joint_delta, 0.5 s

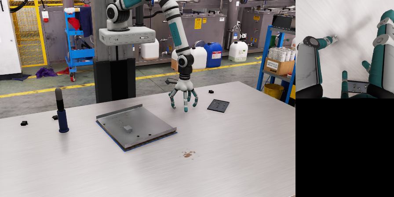R joints -26 59 97 0 23 -60, 530 232 25, 0 0 -100, 7 100 0, 109, tips 0 -63 147, 112 -37 130, 37 51 147, -37 50 147, -108 -35 134. Torso joints 780. Base. Camera 1702 -468 650, -85 35 -40, 38 93 0

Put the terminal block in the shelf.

R508500508502493490501t500499500i501500499m500500500r500500500l496499496 B500500500
